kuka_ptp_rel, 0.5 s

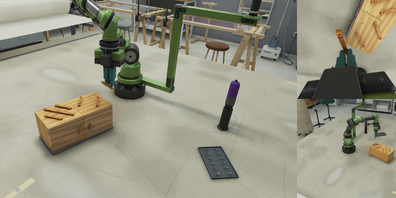R joints 56 43 107 115 -73 97 16, 301 119 972, 5 2 -100, 31 -95 0, 8. Camera 879 607 1348, -75 -42 -51, -52 85 6

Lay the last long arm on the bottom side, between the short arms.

PTP_REL {A1 -13.42, A2 -2.04, A3 -23.82, A4 -13.76, A5 -5.04, A6 23.59, A7 -38.43}
GRIP(5.8)
